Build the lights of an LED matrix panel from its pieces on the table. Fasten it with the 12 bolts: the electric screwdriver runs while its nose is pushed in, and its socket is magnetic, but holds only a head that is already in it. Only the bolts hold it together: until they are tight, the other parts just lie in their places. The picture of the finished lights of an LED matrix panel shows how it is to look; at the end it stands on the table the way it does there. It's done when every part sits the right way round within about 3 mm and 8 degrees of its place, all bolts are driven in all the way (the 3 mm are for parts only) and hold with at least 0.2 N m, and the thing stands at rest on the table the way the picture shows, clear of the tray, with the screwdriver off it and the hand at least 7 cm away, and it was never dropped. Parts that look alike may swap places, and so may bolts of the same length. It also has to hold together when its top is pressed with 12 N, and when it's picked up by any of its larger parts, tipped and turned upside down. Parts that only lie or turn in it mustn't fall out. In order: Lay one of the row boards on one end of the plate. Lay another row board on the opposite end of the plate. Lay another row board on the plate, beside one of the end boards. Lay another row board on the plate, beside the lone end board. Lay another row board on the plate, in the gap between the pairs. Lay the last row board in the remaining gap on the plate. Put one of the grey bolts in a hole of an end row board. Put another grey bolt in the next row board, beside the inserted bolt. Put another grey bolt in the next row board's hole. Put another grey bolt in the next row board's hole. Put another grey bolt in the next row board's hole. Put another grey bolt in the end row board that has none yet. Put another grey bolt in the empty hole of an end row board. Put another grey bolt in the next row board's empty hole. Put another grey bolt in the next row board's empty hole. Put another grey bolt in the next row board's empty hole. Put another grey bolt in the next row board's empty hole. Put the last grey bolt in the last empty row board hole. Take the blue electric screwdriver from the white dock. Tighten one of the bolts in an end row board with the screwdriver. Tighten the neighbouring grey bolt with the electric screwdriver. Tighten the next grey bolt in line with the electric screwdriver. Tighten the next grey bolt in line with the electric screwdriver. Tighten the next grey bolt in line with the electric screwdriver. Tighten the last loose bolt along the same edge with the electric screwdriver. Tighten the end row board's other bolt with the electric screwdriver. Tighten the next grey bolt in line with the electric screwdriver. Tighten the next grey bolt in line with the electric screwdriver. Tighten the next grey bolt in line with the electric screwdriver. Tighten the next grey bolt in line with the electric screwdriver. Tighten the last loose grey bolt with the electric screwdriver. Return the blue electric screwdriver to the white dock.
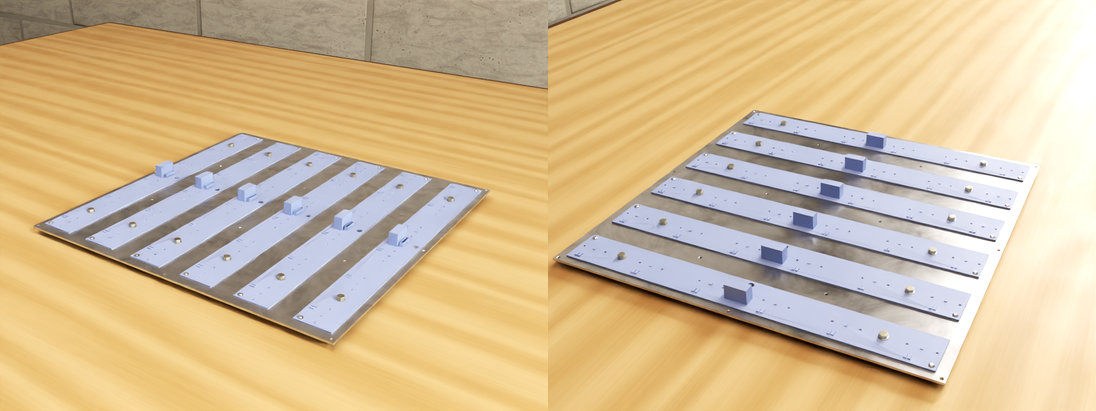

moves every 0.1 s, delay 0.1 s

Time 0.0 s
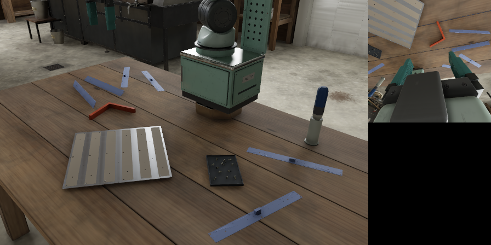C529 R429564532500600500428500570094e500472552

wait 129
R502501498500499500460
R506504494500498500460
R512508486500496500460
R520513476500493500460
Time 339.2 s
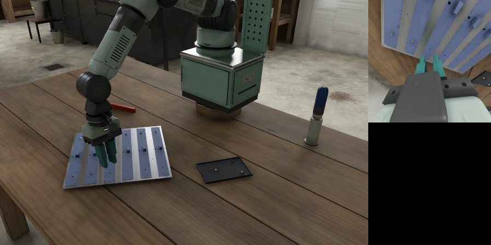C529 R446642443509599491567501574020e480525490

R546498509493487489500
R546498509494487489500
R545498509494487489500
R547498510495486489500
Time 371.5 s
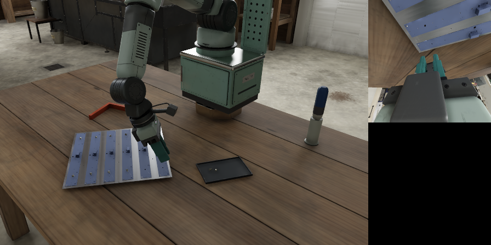C529 R487640448543590504491500600020e478523493

R523500502502486489500
R523500503503485489500
R523499503503485489500
R523499503503486489500
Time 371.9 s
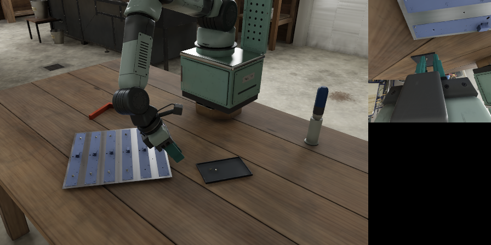C529 R497640449555582518469500595020e477530490

R524499502504486489500
R523499501505485490500
R523498501506485491500
R522499502506486491500
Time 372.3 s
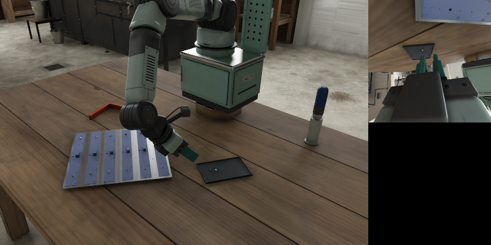C529 R506639450560572534451500587020e479537486

R522500502506486491500
R522503502506486491500
R521505502507486492500
R516511502506489494500
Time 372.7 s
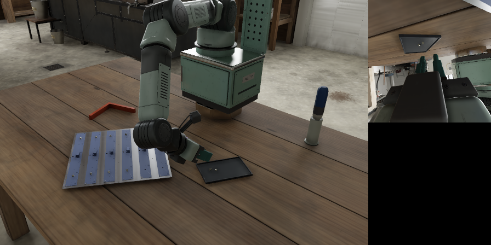C529 R515640451560560553434500575020e486548480

R511517500504493496500
R505517500
R503512500
R500506500
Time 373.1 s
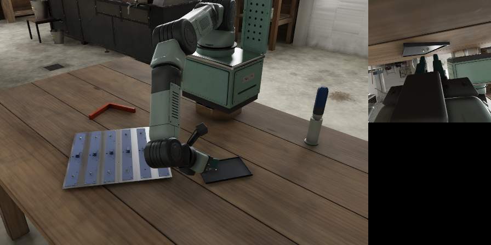C529 R519646451558554561427500569020e492560477

hold
hold
R500500500
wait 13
R500500500500500500490
R499501500500501500500
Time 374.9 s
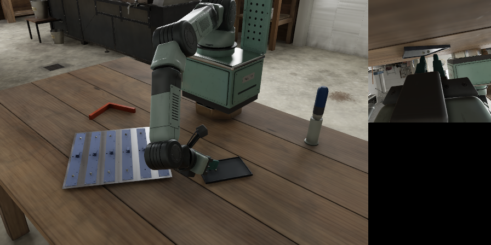C529 R519647451558554561427500569020e492562476

R499502500500502500500
R500503500
R500503500
R500504500
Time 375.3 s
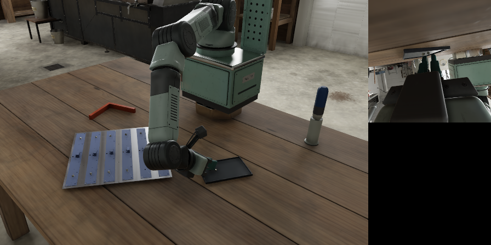C529 R519648451559554560429500570010e491562477

R500505500
R500504500
R500503500
hold
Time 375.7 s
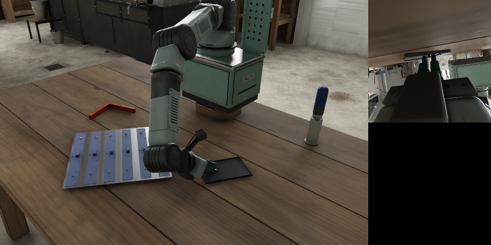C529 R519650451559554560429500570010e491564477

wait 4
R500501500500500500490
hold
hold
hold
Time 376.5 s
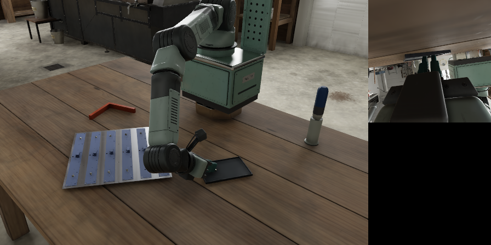C529 R519650451559554560429500570010e492564477

hold
hold
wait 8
R500497500
R500491500
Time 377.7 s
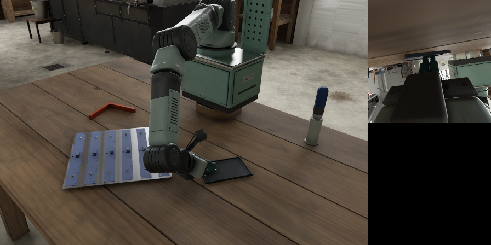C529 R519650451559554560429500570006e492564477

R495482500498500502500
R488475500495500505500
R479477500491500509500
R472487500488500511500
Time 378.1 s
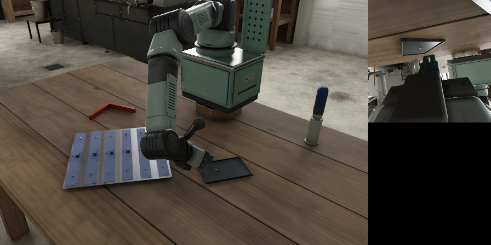C529 R514641451554563555429500570006e489549478

R469495500487500512500
R468499500487500513500
R469501500487500513500
R469502499486500514500
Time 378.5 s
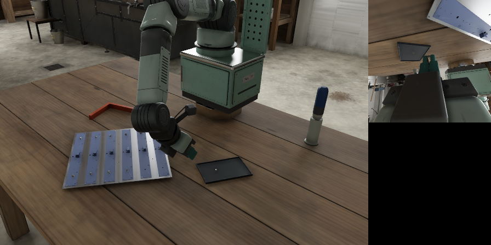C529 R502640451543580543429500570006e486537482

R469503499486500514500
R468502499487500513500
R467501499487500513500
R468502498486500513500
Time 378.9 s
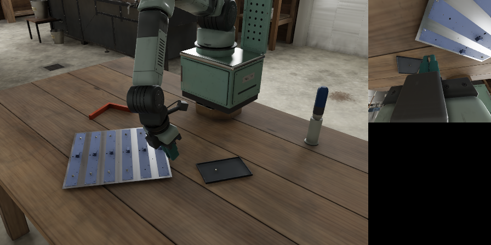C529 R488641451525593525429500570006e485525487

R469504499487500513500
R470505499487500513500
R475508499489500511500
R482513500492500508500
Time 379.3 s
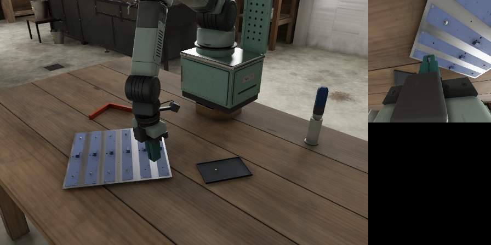C529 R474643450506600506429500570006e486517491

R489515500495500505500
R495514499
R499509500
hold
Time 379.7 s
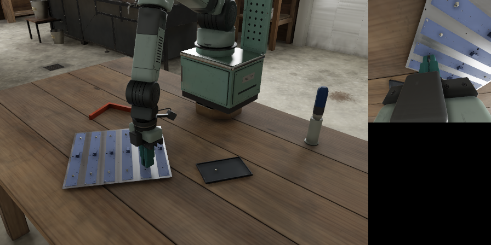C529 R471649450500600500429500570006e486520489

R500500500
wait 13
R499501500
R499503500
R499503500
R499503500
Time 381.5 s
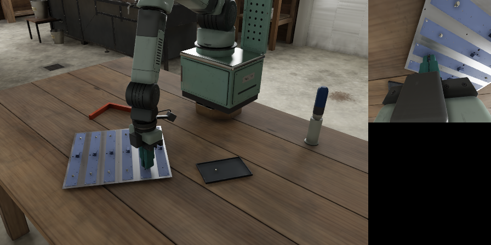C529 R470650450500600500429500570006e485520489

hold
R500502500
hold
R500501500
